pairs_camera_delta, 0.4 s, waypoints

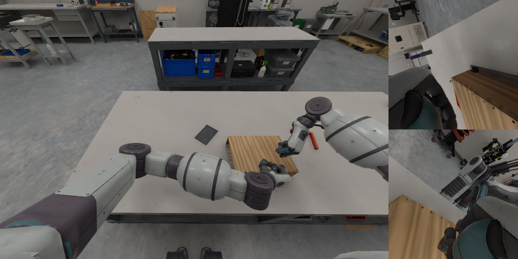R 412 108 659, -38 47 80, -41 69 -60, 0, tips 47 77 128, 30 53 81, 7 50 80. L 345 150 593, 24 -44 87, -92 -38 7, 0, tips 24 -51 133, 28 -66 134, 9 -54 85. Base. Head 0 50. Camera 707, 0 -64 -77

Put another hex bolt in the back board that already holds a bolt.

R: position x=+0 y=+0 z=+0 rotation rx=+0.0 ry=+0.0 rz=+0.0 thumb thumb_x=+0 thumb_y=+3 thumb_z=-2 index index_x=+0 index_y=-1 index_z=+0 middle middle_x=+0 middle_y=+0 middle_z=+0 | L: position x=-75 y=-26 z=+32 rotation rx=-7.1 ry=-13.1 rz=-1.2 thumb thumb_x=+1 thumb_y=-1 thumb_z=+0 index index_x=+0 index_y=+1 index_z=+0 middle middle_x=+0 middle_y=+0 middle_z=-1
